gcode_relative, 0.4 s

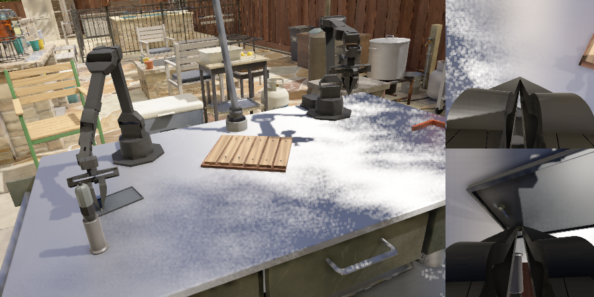R 417 -631 17, 57 2 -82, -3 100 0, 6. L 327 352 188, 8 -4 -100, -41 -91 0, 0. Camera 1384 -551 574, -86 29 -41, 35 93 -8

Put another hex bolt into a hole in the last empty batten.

T1 G91 G1 X0.4 Y-0.2 Z15.0 A0.1 B0.1 C-0.3 S1.5
